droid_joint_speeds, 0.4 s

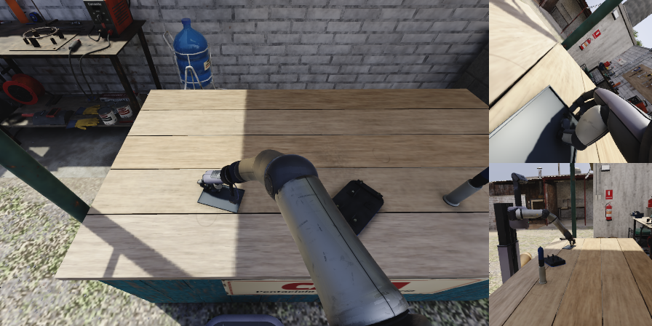R joints 95 -15 8 57 -100 36 53, 554 129 3, 7 22 -97, 27 94 23, 8, tips 14 25 90, 14 55 91, 5 36 62, -8 34 55. Torso joints 754. Base. Head 0 50. Camera 127 -1 663, 64 0 -76, 0 -100 0

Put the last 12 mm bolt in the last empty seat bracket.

[0.00, 0.00, 0.00, 0.00, 0.00, 0.00, 0.00, 0.97, 0.001, 0.015, -0.003, 0.003, -0.012, -0.005, -0.001, 0.000, -0.008, 0.000, 0.000, -0.003, 0.000, 0.000, 0.000, 0.000, 0.00, 0.00]
